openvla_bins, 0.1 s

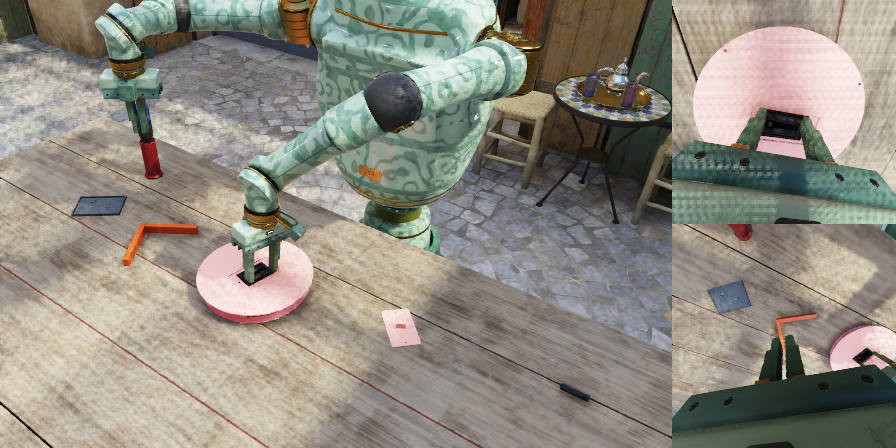R -417 -208 1253, -1 81 59, 100 -2 4, 7. L -151 93 1186, -8 83 55, -74 32 -59, 48. Base. Camera 836, 1 -80 -60

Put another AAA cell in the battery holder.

128 128 128 128 128 128 19 128 128 128 131 130 125 87 128 128 128
